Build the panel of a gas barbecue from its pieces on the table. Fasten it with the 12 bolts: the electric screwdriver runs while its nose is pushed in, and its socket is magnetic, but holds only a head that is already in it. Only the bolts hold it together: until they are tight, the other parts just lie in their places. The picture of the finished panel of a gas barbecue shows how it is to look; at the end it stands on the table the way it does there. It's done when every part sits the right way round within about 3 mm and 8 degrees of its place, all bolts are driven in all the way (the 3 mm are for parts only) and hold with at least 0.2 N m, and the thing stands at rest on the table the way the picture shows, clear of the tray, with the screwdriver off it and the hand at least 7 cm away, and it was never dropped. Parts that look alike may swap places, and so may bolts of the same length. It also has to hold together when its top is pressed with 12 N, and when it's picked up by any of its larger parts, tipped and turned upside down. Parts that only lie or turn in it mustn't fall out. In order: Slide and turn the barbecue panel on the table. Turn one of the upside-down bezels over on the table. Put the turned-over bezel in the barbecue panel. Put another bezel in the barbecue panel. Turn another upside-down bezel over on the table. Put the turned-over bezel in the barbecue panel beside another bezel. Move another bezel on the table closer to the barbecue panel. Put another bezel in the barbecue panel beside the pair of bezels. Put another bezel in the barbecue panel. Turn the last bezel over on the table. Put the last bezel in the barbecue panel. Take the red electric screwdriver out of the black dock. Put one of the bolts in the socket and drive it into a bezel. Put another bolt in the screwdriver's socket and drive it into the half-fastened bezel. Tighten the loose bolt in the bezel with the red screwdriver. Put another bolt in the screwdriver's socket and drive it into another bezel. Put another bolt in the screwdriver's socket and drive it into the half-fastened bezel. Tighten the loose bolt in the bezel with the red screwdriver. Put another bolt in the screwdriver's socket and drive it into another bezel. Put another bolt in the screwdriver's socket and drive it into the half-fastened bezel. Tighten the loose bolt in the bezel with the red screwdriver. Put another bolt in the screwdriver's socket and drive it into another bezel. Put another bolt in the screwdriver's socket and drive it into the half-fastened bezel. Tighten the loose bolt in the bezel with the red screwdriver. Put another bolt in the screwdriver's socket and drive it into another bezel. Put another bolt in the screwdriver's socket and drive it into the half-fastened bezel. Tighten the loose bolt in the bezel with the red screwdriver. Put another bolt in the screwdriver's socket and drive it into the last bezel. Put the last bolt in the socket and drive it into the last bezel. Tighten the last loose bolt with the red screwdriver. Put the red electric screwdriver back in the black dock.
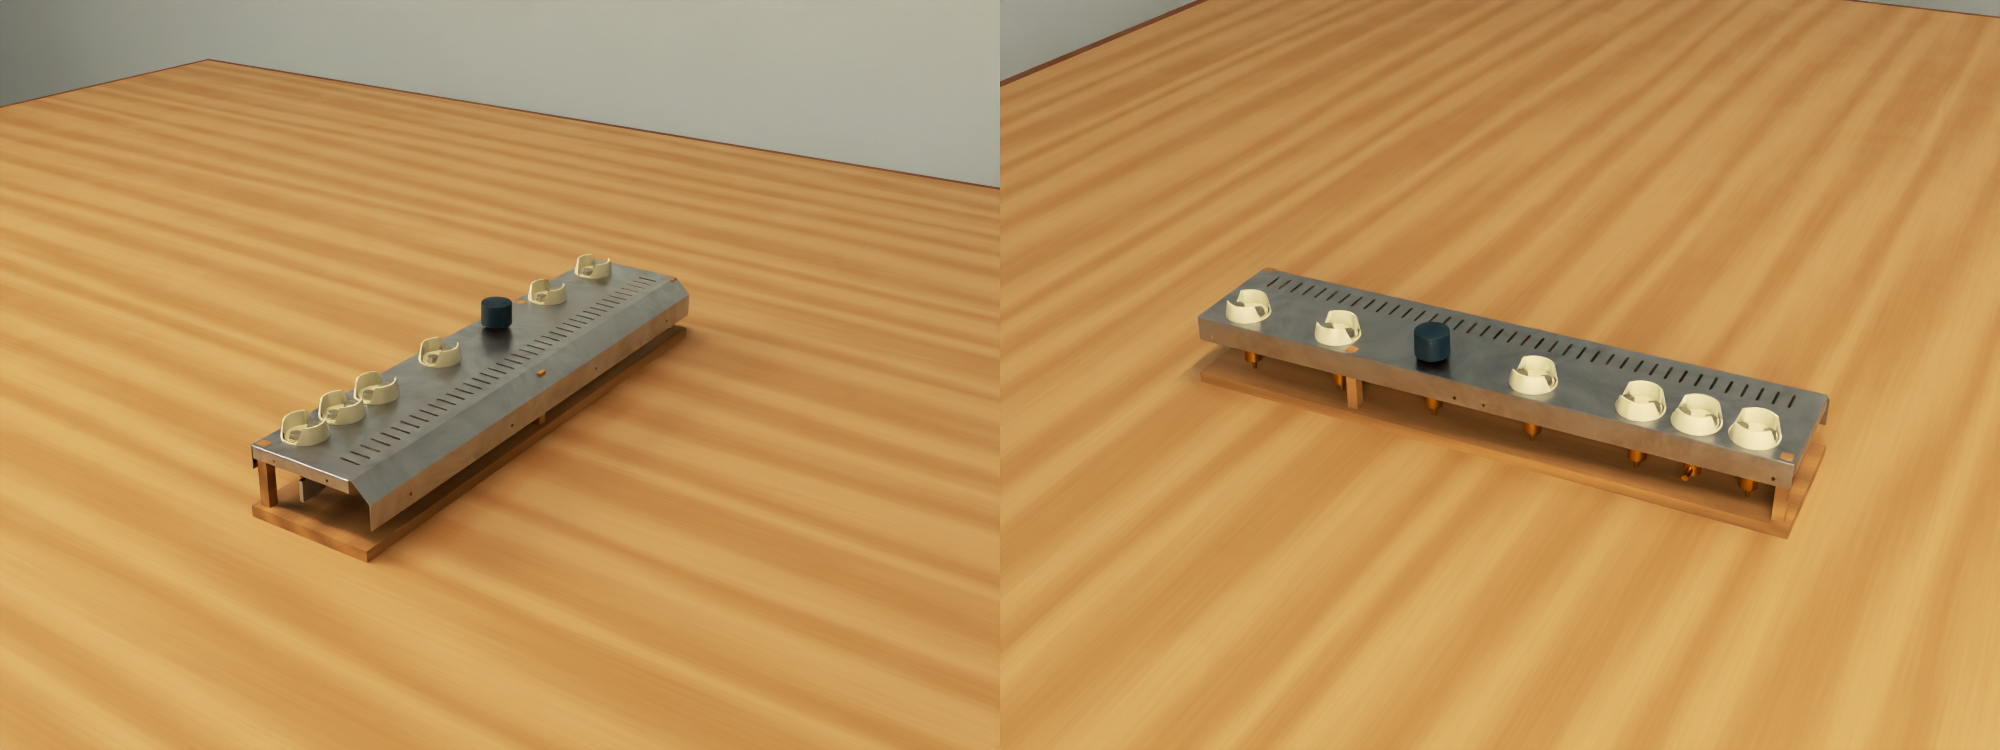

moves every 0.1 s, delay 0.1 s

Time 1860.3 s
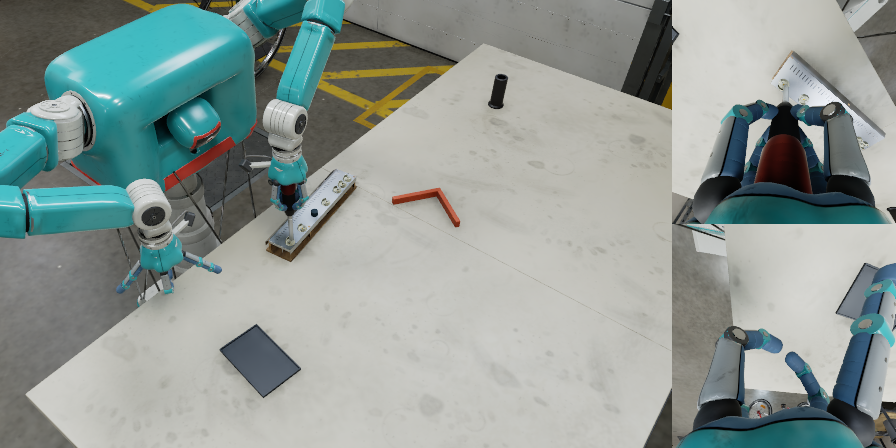C544 R422738451500600501526501403010t500488611i597500608m500512611r407500611e359661424 L478732505499600496422502562022t500519621i518500622m500483621r482500621e499635562

Lt499479487i469503478m495530479r533503475
Lt499479487i469503478m495530479r533503475
Lt499479487i469503478m495530479r533503476
Lt499479487i469503478m495530479r533503476
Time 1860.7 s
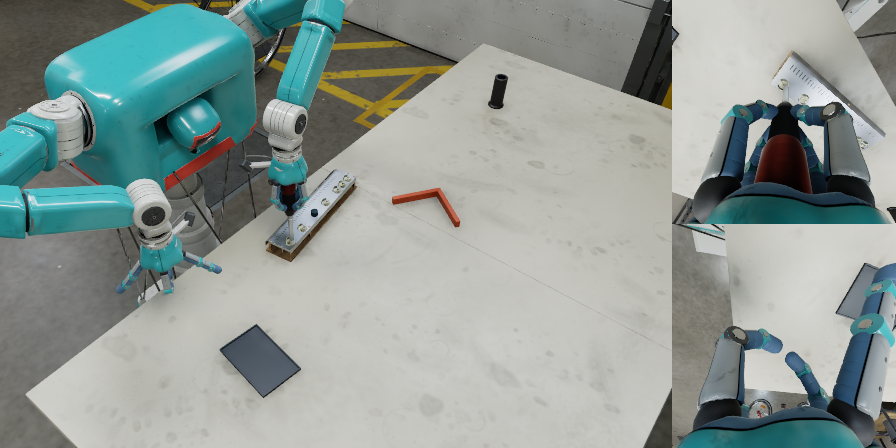C544 R422738451500600501526501403010t500488611i597500608m500512611r407500611e359661424 L478732505499600496422502562022t500519621i518500622m500483621r482500621e499635562

Lt499479487i469503478m495530479r533503476
Lt499479487i469503478m495530479r533503475
Lt499479487i469503478m495530479r533503475
Lt499479487i469503478m495530479r533503476
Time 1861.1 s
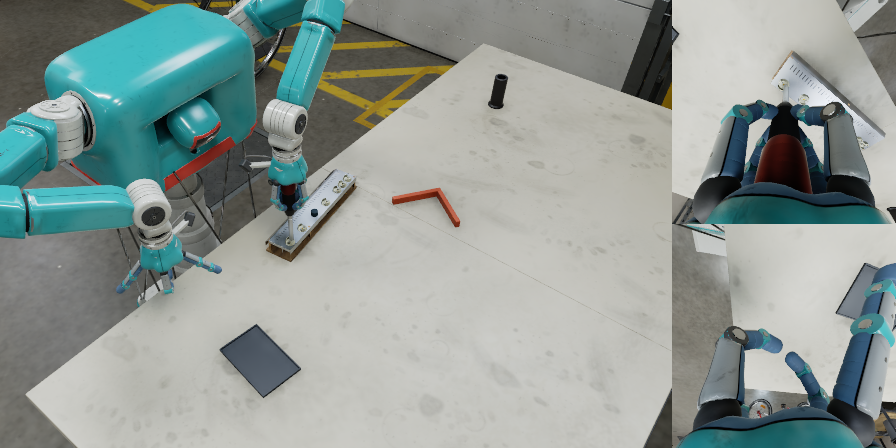C544 R422738451500600501526501403010t500488611i597500608m500512611r407500611e359661424 L478732505499600496422502562022t500519621i518500622m500483621r482500621e499635562

Lt499479487i469503478m495530479r533503476
Lt499479487i469503478m495530479r533503476
Lt499479487i469503478m495530479r533503475
Lt499479487i469503478m495530479r533503475
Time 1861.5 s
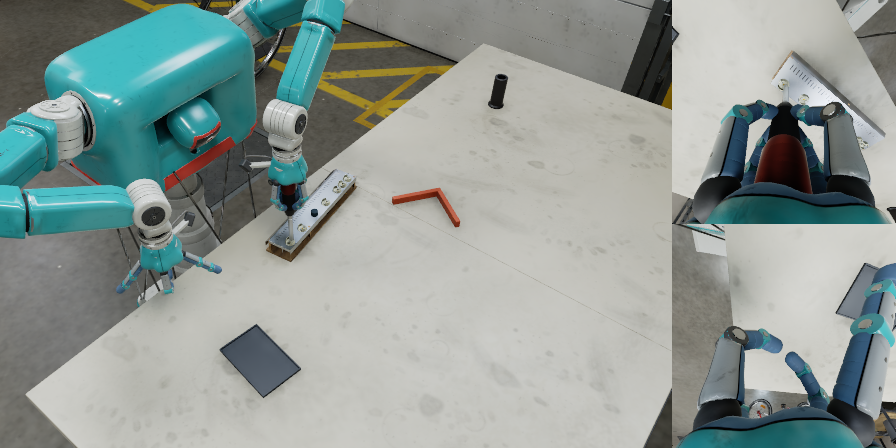C544 R422738451500600501526501403010t500488611i597500608m500512611r407500611e359661424 L478732505499600496422502562022t500519621i518500622m500483621r482500621e499635562

Lt499479487i469503478m495530479r533503476
Lt499479487i469503478m495530479r533503476
Lt499479487i469503478m495530479r533503476
Lt499479487i469503478m495530479r533503475
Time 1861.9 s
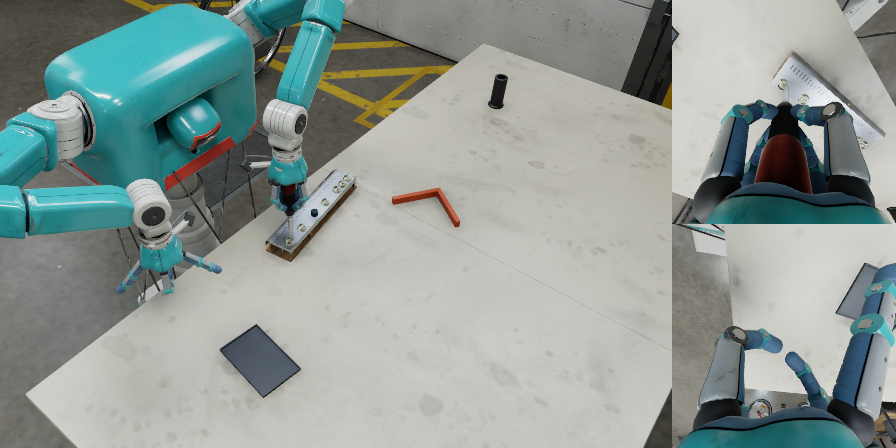C544 R422738451500600501526501403010t500488611i597500608m500512611r407500611e359661424 L478732505499600496422502562022t500519621i518500622m500483621r482500621e499635562

Lt499479487i469503478m495530479r533503475
Lt499479487i469503478m495530479r533503476
Lt499479487i469503478m495530479r533503476
Lt499479487i469503478m495530479r533503476
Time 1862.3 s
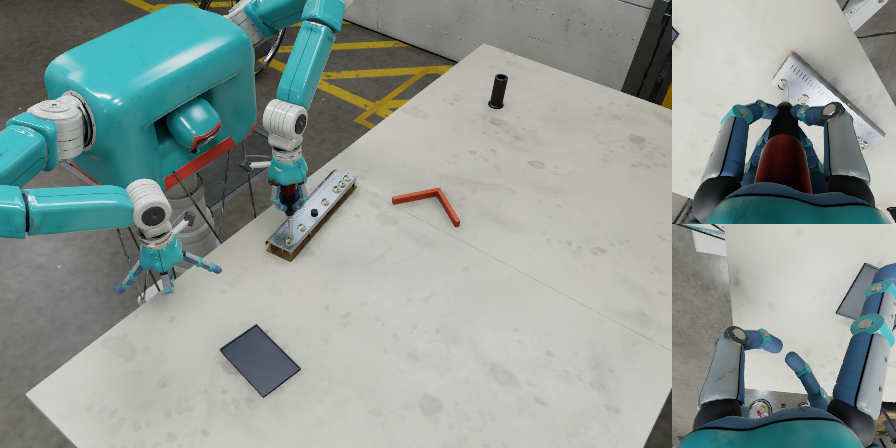C544 R422738451500600501526501403010t500488611i597500608m500512611r407500611e359661424 L478732505499600496422502562022t500519621i518500622m500483621r482500621e499635562

Lt499479487i469503478m495530479r533503475
Lt499479487i469503478m495530479r533503475
Lt499479487i469503478m495530479r533503476
Lt499479487i469503478m495530479r533503476
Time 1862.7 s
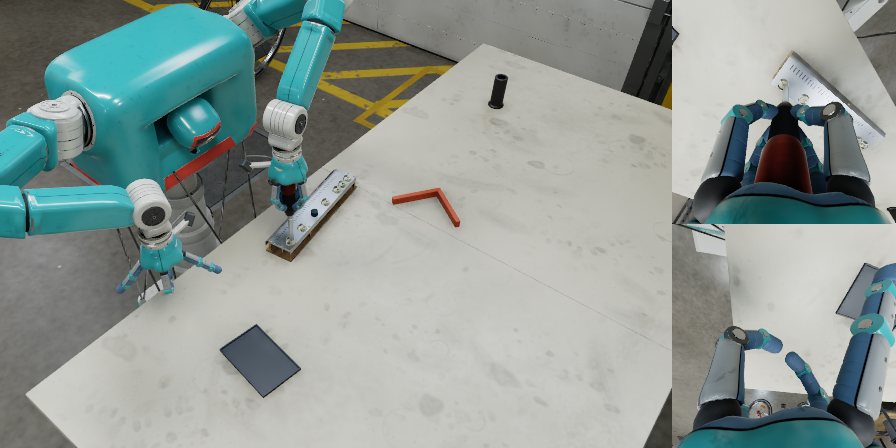C544 R422738451500600501526501403010t500488611i597500608m500512611r407500611e359661424 L478732505499600496422502562022t500519621i518500622m500483621r482500621e499635562

Lt499479487i469503478m495530479r533503476
Lt499479487i469503478m495530479r533503475
Lt499479487i469503478m495530479r533503475
Lt499479487i469503478m495530479r533503476
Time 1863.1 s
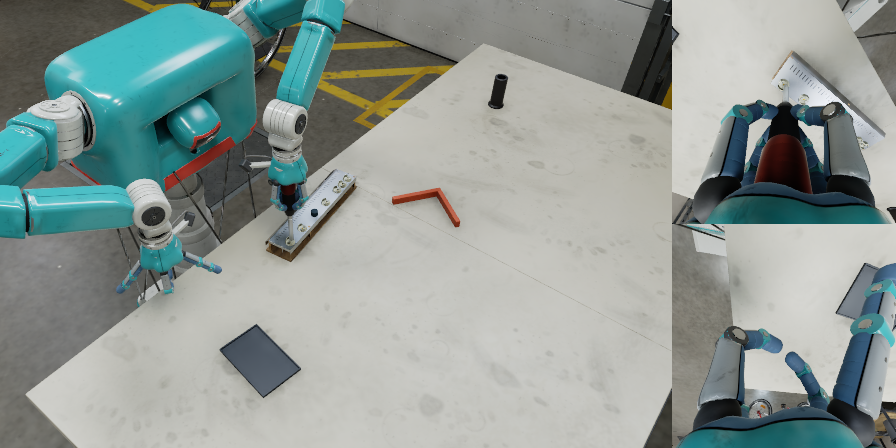C544 R422738451500600501526501403010t500488611i597500608m500512611r407500611e359661424 L478732505499600496422502562022t500519621i518500622m500483621r482500621e499635562

Lt499479487i469503478m495530479r533503476
Lt499479487i469503478m495530479r533503476
Lt499479487i469503478m495530479r533503475
Lt499479487i469503478m495530479r533503475
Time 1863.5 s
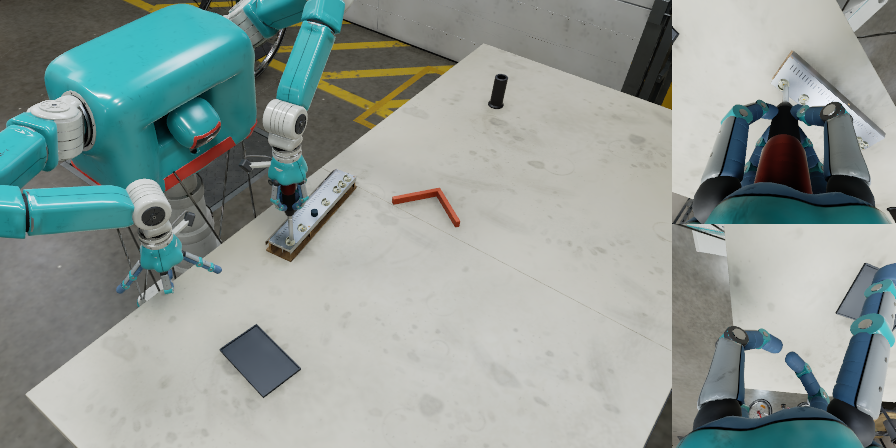C544 R422738451500600501526501403010t500488611i597500608m500512611r407500611e359661424 L478732505499600496422502562022t500519621i518500622m500483621r482500621e499635562

Lt499479487i469503478m495530479r533503476
L500499501t499479487i469503478m495530479r533503476
L500501501t499479487i469503478m495530479r533503476
L500502501t499479487i469503478m495530479r533503476
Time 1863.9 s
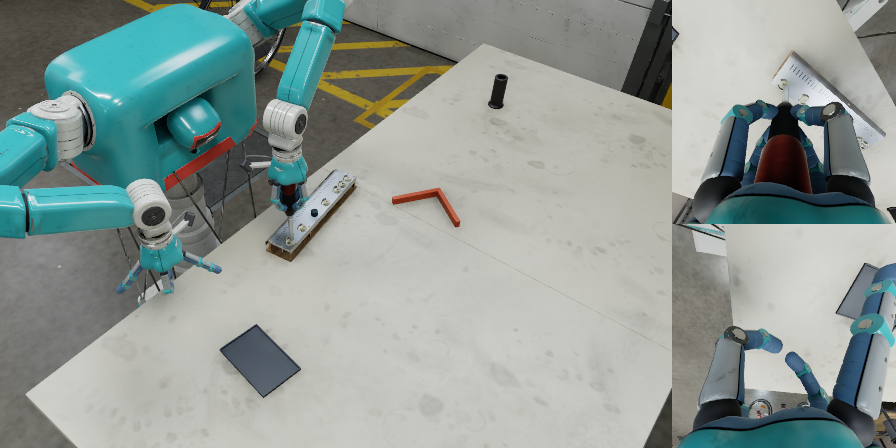C544 R422738451500600501526501403010t500488611i597500608m500512611r407500611e359661424 L478732505499600496422502562022t500519621i518500622m500483621r482500621e499635562

L500503501t499479487i469503478m495530479r533503476
L500503500t499479487i469503478m495530479r533503476
Lt499479487i469503478m495530479r533503476
L499502501t499479487i469503478m495530479r533503476
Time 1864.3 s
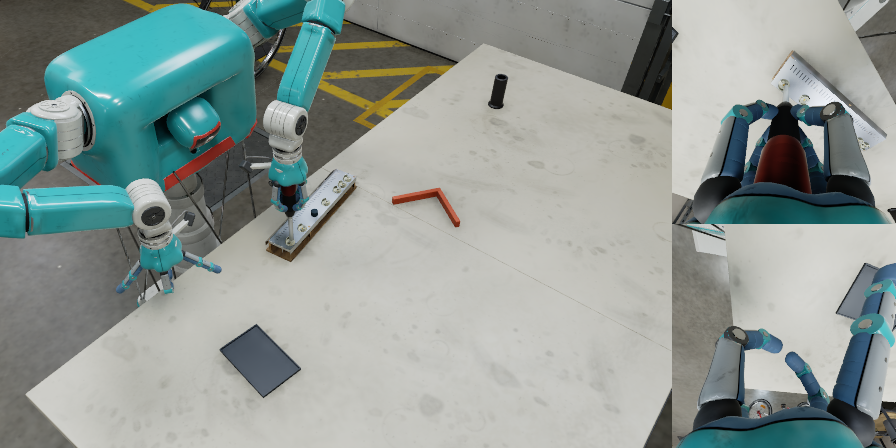C544 R421738451500600501526500403010t500488611i597500608m500512611r407500611e359661424 L478733505499600496422502562022t500519621i518500622m500483621r482500621e499636561

Lt499479487i469503478m495530479r533503476
L500502501t499479487i469503478m495530479r533503476
Lt499479487i469503478m495530479r533503476
L499502501t499479487i469503478m495530479r533503476
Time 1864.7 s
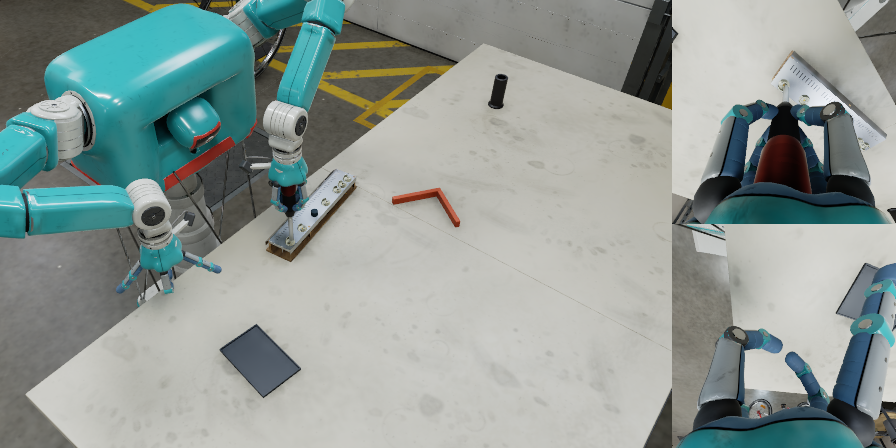C544 R421738451500600501526500403010t500488611i597500608m500512611r407500611e359661424 L478733505499600496422502562022t500519621i518500622m500483621r482500621e499636561

Lt499479487i469503478m495530479r533503476
Lt499479487i469503478m495530479r533503476
L500502500t499479487i469503478m495530479r533503476
Lt499479487i469503478m495530479r533503476
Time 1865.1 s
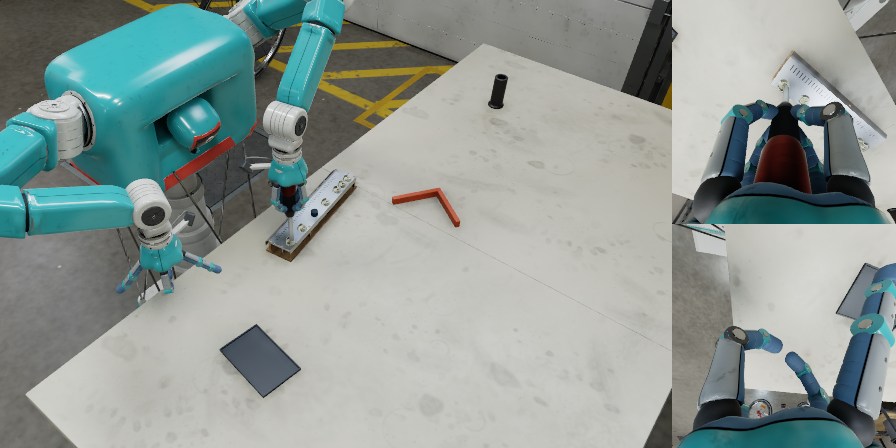C544 R422738451500600501526500403010t500488611i597500608m500512611r407500611e359661424 L478733505499600496422502562022t500519621i518500622m500483621r482500621e499636561

Lt499479487i469503478m495530479r533503477
Lt499479487i469503478m495530479r533503476
L500502501t499479487i469503478m495530479r533503476
Lt499479487i469503478m495530479r533503476
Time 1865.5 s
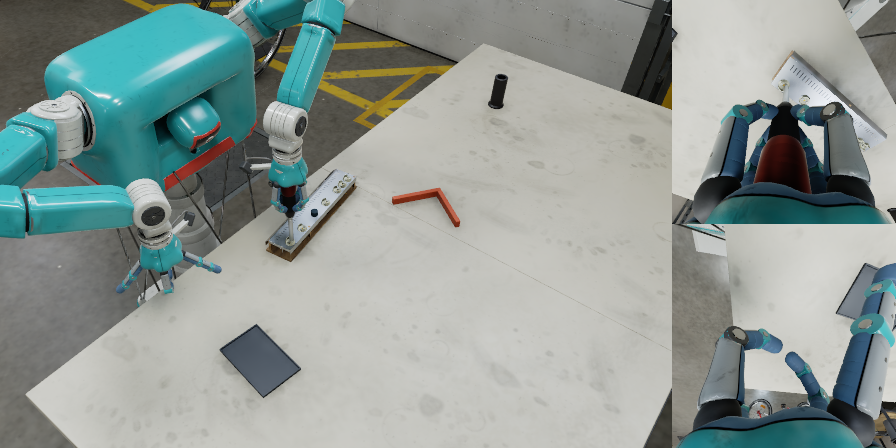C544 R422738451500600501526500403010t500488611i597500608m500512611r407500611e359661424 L478734505499600496422502562022t500519621i518500622m500483621r482500621e499636561

L500502501t499479487i469503478m495530479r533503476
Lt499479487i469503478m495530479r532503478
Lt499479487i469503478m495530479r533503476
Lt499479487i469503478m495530479r533503476
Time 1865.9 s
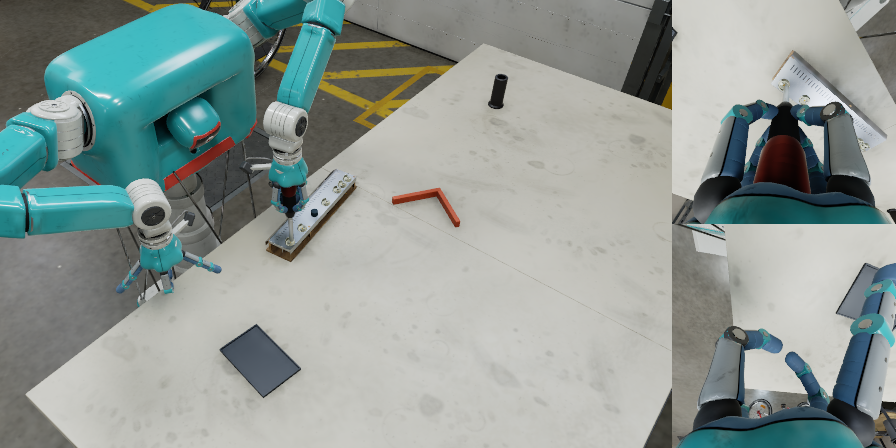C544 R421738451500600501526500403010t500488611i597500608m500512611r407500611e359661424 L478734505499600496421502562022t500519621i518500622m500483621r482500621e499636561

Lt499479487i469503478m495530479r533503476
Lt499479487i469503478m495530479r533503476
L500502502t499479487i469503478m495530479r533503476
Lt499479487i469503478m495530479r533503476
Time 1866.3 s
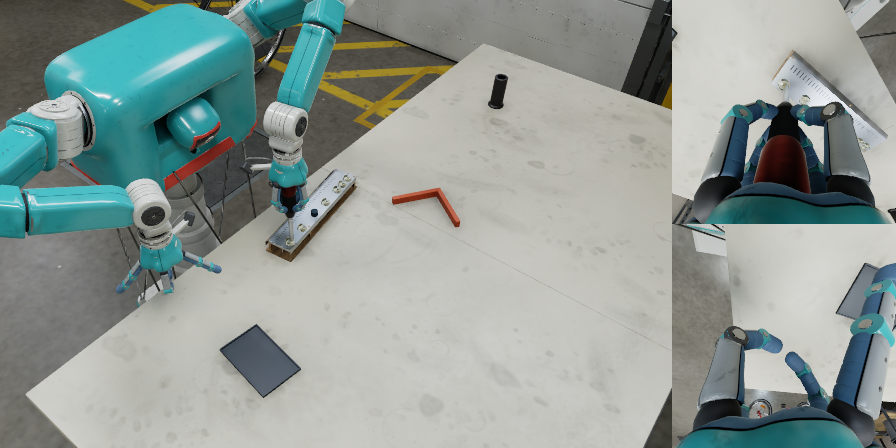C544 R421738451500600501526500403010t500488611i597500608m500512611r407500611e359661424 L478734505499600496422502562022t500519621i518500622m500483621r482500621e499636561

Lt499479487i469503478m495530479r533503476
L499502501t499479487i469503478m495530479r533503476
Lt499479488i469503478m495530479r532503478
Lt499479487i469503478m495530479r533503476
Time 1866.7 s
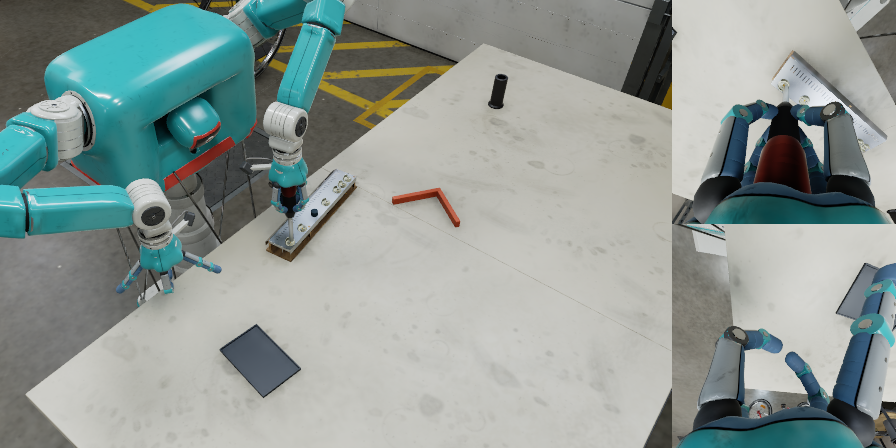C544 R421738451500600501526500403010t500488611i597500608m500512611r407500611e359661424 L478734505499600496421502562022t500519621i518500622m500483621r482500621e499636561

Lt499479487i469503478m495530479r533503476
Lt499479487i469503478m495530479r533503476
Lt499479487i469503478m495530479r533503476
Lt499479487i469503478m495530479r533503476
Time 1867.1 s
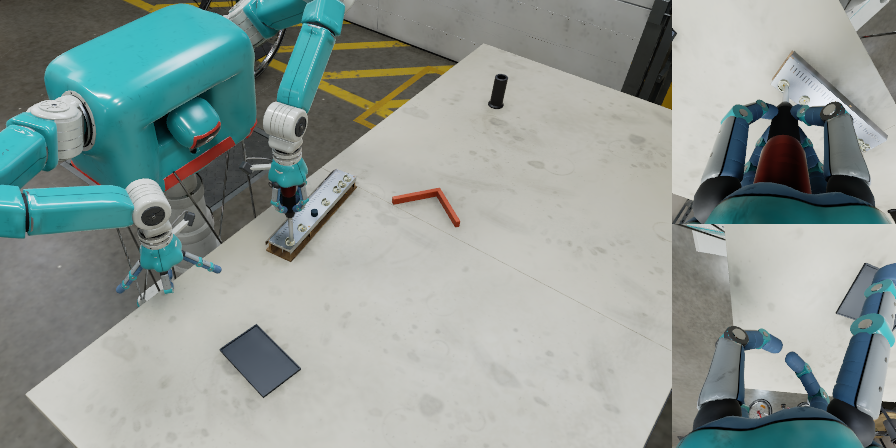C544 R421738451500600501526500403010t500488611i597500608m500512611r407500611e359661424 L478734505499600496422502562022t500519621i518500622m500483621r482500621e499636561

Lt499479487i469503478m495530479r533503476
Lt499479487i469503478m496530479r533503476
Lt499479487i469503478m496530479r533503476
Lt499479487i469503478m496530479r533503476
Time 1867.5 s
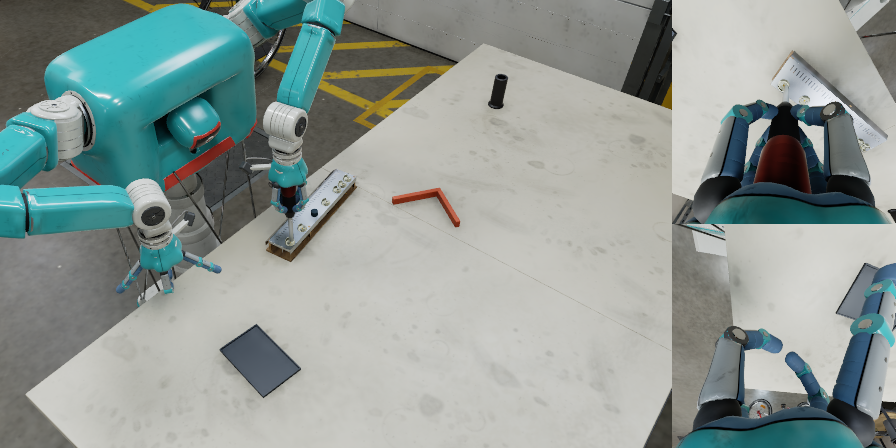C544 R421738451500600501526500403010t500488611i597500608m500512611r407500611e359661424 L478734505499600496422502562022t500519621i518500622m500483621r482500621e499636561

Lt499479487i469503478m496530479r533503476
Lt499479487i469503478m496530479r533503476
Lt499479487i469503478m496530479r533503476
Lt499479487i469503478m496530479r533503476
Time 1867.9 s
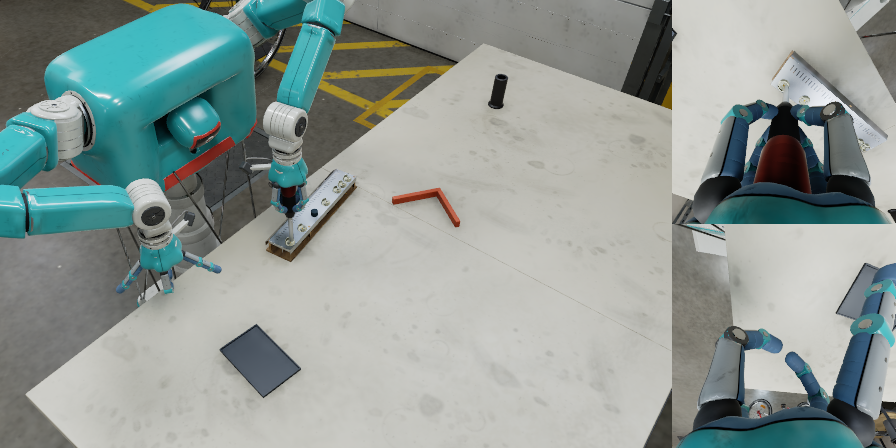C544 R421738451500600501526500403010t500488611i597500608m500512611r407500611e359661424 L478734505499600496422502562022t500519621i518500622m500483621r482500621e499636561

Lt499479487i469503478m496530479r533503476
Lt499479487i469503478m496530479r533503476
Lt499479487i469503478m496530479r533503476
Lt499479487i469503478m496530479r533503476
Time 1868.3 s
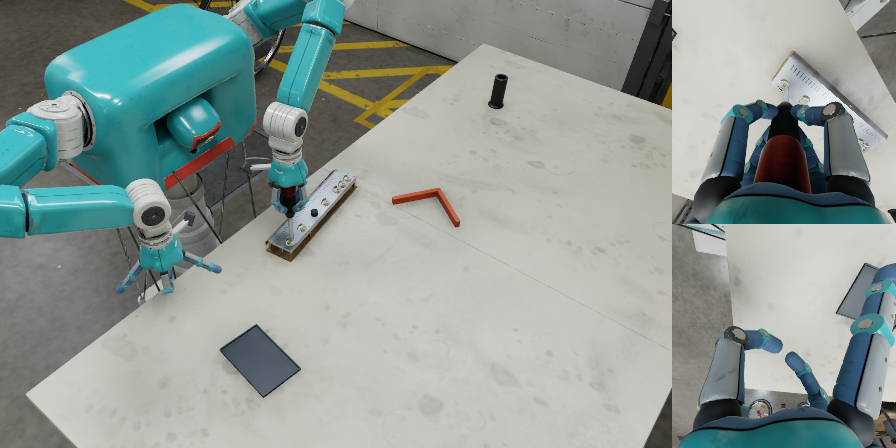C544 R421738451500600501526500403010t500488611i597500608m500512611r407500611e359661424 L478734505499600496422502562022t500519621i518500622m500483621r482500621e499636561

Lt499479487i469503478m496530479r533503476
Lt499479487i469503478m496530479r533503476
Lt499479487i469503478m496530479r533503476
Lt499479487i469503478m496530479r533503476
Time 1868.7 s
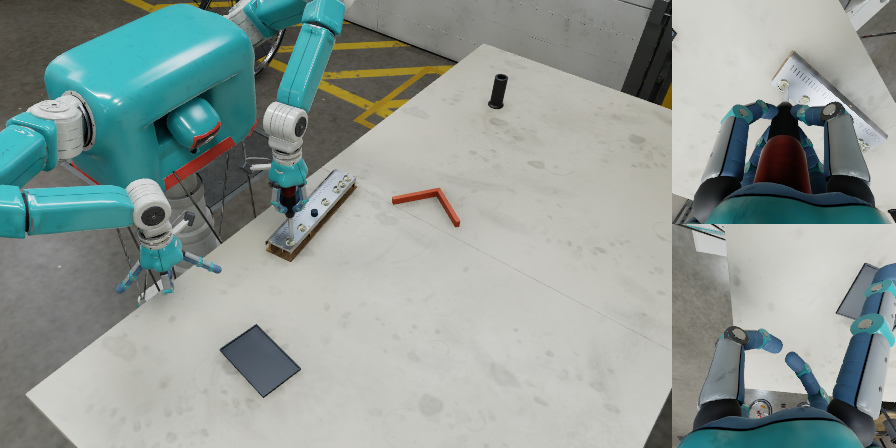C544 R421738451500600501526500403010t500488611i597500608m500512611r407500611e359661424 L478734505499600496422502562022t500519621i518500622m500483621r482500621e499636561

Lt499479487i469503478m496530479r533503476
L500502500t499479487i469503478m496530479r533503476
Lt499479487i469503478m496530479r533503476
Lt499479487i469503478m496530479r532503477
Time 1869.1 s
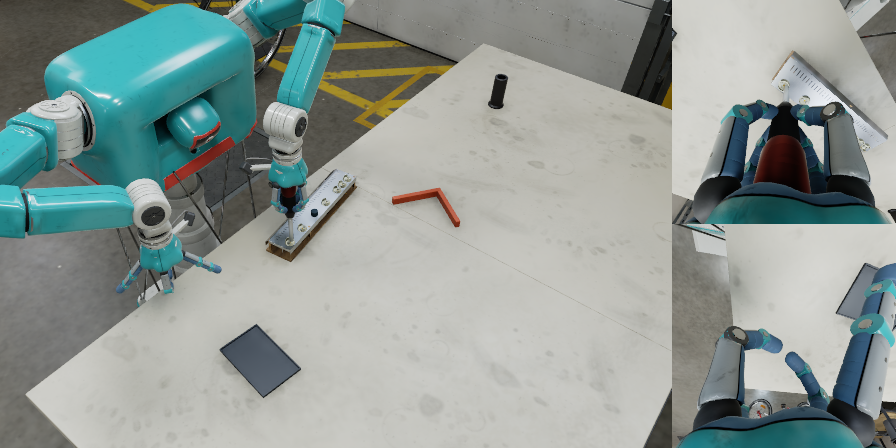C544 R421738451500600501526500403010t500488611i597500608m500512611r407500611e359661424 L478734505499600496422502562022t500519621i518500622m500483621r482500621e499636561

Lt499479487i469503478m496530479r532503477
Lt499479487i469503478m496530479r533503476
Lt499479487i469503478m496530479r533503476
Lt499479487i469503478m496530479r533503477
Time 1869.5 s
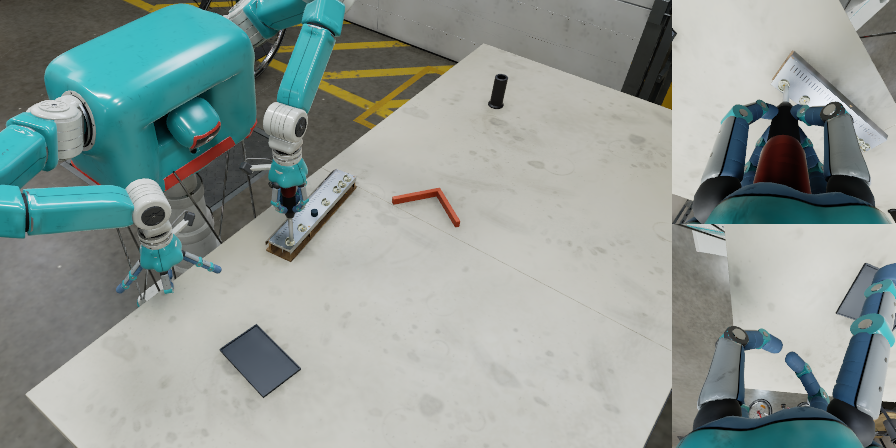C544 R421738451500600501526500403010t500488611i597500608m500512611r407500611e359661424 L478734505499600496422502562022t500519621i518500622m500483621r482500621e499636561

Lt499479487i469503478m496530479r532503477
Lt499479487i469503478m496530479r533503477
Lt499479487i469503478m496530479r533503476
Lt499479487i469503478m496530479r533503476
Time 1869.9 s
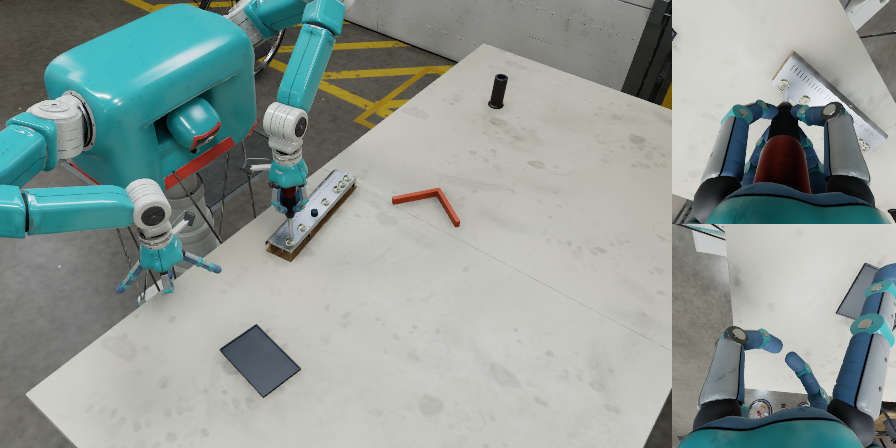C544 R421738451500600501526500403010t500488611i597500608m500512611r407500611e359661424 L478734505499600496422502562022t500519621i518500622m500483621r482500621e499636561

Lt499479487i469503478m496530479r533503477
Lt499479487i469503478m496530479r532503477
Lt499479487i469503478m496530479r533503477
Lt499479487i469503478m496530479r533503476
